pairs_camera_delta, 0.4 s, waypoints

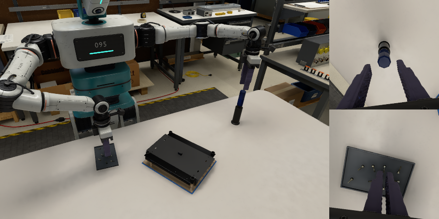R -260 194 1022, -3 83 56, 41 52 -75, 7. L 407 -127 1151, -2 83 56, 0 56 -83, 52. Base. Camera 782, 2 -82 -57

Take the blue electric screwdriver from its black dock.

R: position x=+0 y=+4 z=+3 rotation rx=+0.2 ry=-0.1 rz=-0.2 grip=+2 | L: position x=+0 y=+8 z=+5 rotation rx=+0.0 ry=-1.8 rz=-1.2 | base forward=+0 left=+0 turn_left=+0.0
